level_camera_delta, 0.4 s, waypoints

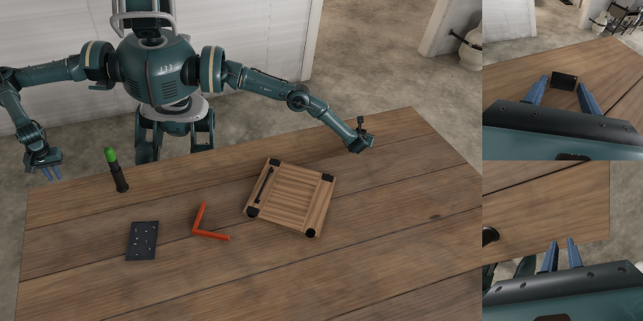R -667 985 836, 0 100 0, -96 1 -28, 18. L 527 1071 1160, 34 48 81, 92 1 -39, 58. Base. Camera 1847, 0 73 68, 100 0 0

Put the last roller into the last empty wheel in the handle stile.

R500500500 L500500500500500500476 B500500500
